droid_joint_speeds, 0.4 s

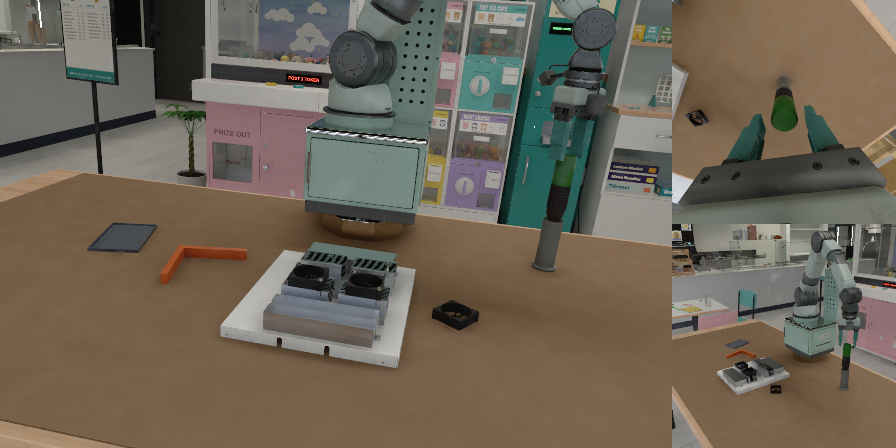R joints -72 27 5 112 -4 41 34, 102 396 242, 0 0 -100, -72 69 0, 56. Camera 1210 152 428, -93 -17 -33, -20 98 7

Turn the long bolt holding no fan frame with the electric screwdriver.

[-0.02, 0.27, -0.03, 0.05, -0.05, -0.32, 0.04, 0.41]
